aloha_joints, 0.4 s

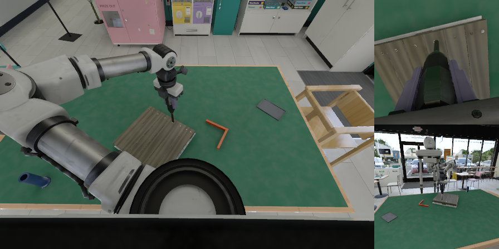R joints -68 108 98 118 77 75 -14, 666 78 202, 0 1 -100, -54 -84 0, 34. Torso joints 684. Base. Camera 240 1 702, 53 0 -85, 1 -100 0
[-1.188, 1.892, 1.714, 2.051, 1.345, 1.308, -0.237, 0.31, 0.684, 0.000, 0.000, 0.000]

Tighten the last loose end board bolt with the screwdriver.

[-1.168, 1.915, 1.686, 2.135, 1.333, 1.300, -0.342, 0.22, 0.685, 0.000, 0.000, 0.000]
